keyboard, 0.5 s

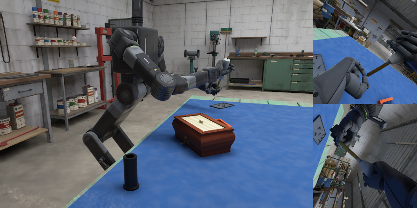R 427 136 1331, 96 7 26, -24 -28 93, 0, tips 17 63 117, 20 79 126, 4 44 123, -12 60 120, -28 86 110. L 359 263 1387, 18 31 -93, -98 0 -20, 0, tips 18 -41 105, 19 -54 107, 7 -45 63, -10 -43 56, -22 -42 51. Base. Camera 401, 0 24 97, 100 1 0

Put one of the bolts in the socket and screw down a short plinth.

L> a2 r1 w2
